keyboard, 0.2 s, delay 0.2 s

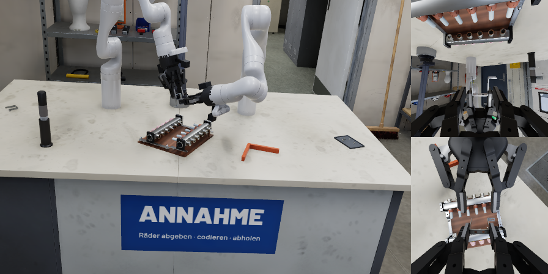R -75 587 1668, 29 93 -23, -61 0 -79, 35. L -27 605 1634, -74 38 56, -61 0 -79, 49. Camera 1566, 3 42 91, 100 -7 0

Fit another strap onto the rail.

R> d1 f2 s3 i1 e2 j1 x10 L> d25 r2 w4 k3 e3 l4
